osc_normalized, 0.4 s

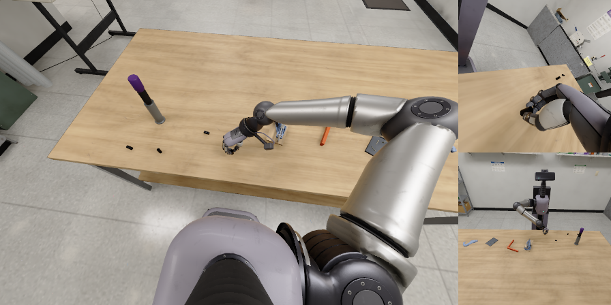R 378 32 41, 0 0 -100, -34 94 0, 4, tips 13 31 104, 20 50 105, 5 45 105, -9 36 47. Base. Head 8 64. Camera 112 8 568, 43 6 -90, 14 -99 0

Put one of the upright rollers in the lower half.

[0.276, -0.300, 0.062, -0.002, -0.016, -0.361, 1.00, 0.000, 0.000, 0.000, 0.000, 0.000, 0.000, 0.000, 0.000, 0.000, 0.000, 0.000, 0.000, 0.000, 0.000, 0.000, 0.000, 0.000]
